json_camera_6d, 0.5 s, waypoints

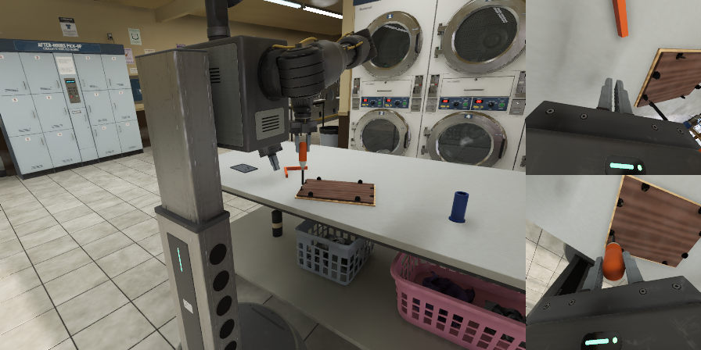R 169 -109 1184, 5 94 32, 99 -9 13, 34. L 67 -35 1382, 33 94 6, 81 -25 -54, 6. Base. Camera 492, -5 -94 -32
{"right": {"position": [0.169, -0.109, 1.184], "rotation": [-0.150, -0.314, 0.938, 0.988, -0.093, 0.127], "gripper": 0.034}, "left": {"position": [0.067, -0.035, 1.382], "rotation": [0.491, -0.224, 0.842, 0.806, -0.250, -0.537], "gripper": 0.006}, "base": [0.000, 0.000, 0.000]}

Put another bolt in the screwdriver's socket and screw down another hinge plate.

{"right": {"position": [0.168, -0.111, 1.183], "rotation": [-0.152, -0.315, 0.937, 0.987, -0.093, 0.129], "gripper": 0.024}, "left": {"position": [-0.010, -0.056, 1.476], "rotation": [-0.411, -0.094, 0.907, 0.888, -0.267, 0.375], "gripper": 0.008}, "base": [0.000, 0.000, 0.000]}
